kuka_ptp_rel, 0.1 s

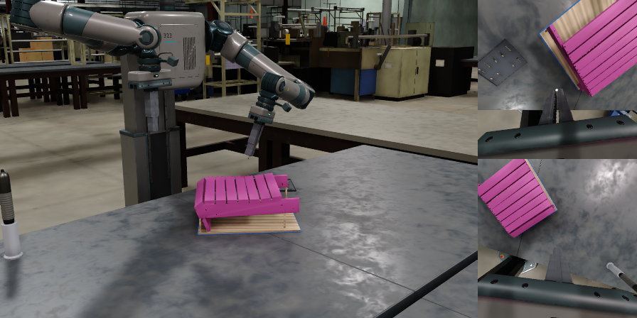R joints 116 64 -122 118 -84 77 40, 508 -381 312, 0 0 -100, 18 -98 0, 0. L joints 50 28 -63 112 73 -91 95, 480 36 162, -14 -31 -94, 39 -89 23, 6. Torso joints 812. Base. Camera 1765 -1172 582, -72 65 -24, 67 74 -1

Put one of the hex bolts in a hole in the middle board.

R: GRIP(0.4)
L: PTP_REL {A1 1.26, A2 -2.65, A3 -2.38, A4 0.10, A5 -3.00, A6 -1.93, A7 0.84}
L: GRIP(0.3)
